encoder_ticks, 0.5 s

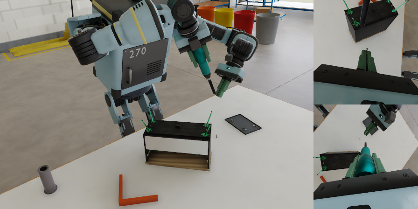R joints 116 27 -76 87 -74 85 -82, 517 -48 398, 3 42 -91, 57 74 36, 36. L joints 79 39 -62 101 -88 68 -37, 493 80 215, 2 -65 -76, -100 -3 0, 2. Torso joints 468. Base. Camera 1143 -685 716, -72 50 -48, 60 80 -7
3363,2358,1183,3041,1206,3012,1118,36,2942,2496,1344,3195,1049,2820,1628,2,468,0,0,2048

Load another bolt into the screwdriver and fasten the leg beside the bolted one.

3255,2433,1230,3147,1213,2868,1111,0,2949,2509,1354,3162,1086,2856,1563,0,468,0,0,2048
